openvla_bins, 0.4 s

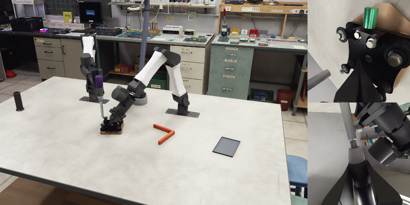R -270 -49 1457, 53 47 -71, 85 -22 48, 31. L -232 109 1535, -63 75 18, 77 63 9, 0. Camera 777, -1 -91 -41

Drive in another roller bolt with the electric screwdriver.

131 147 118 139 137 133 71 128 128 128 128 128 128 0
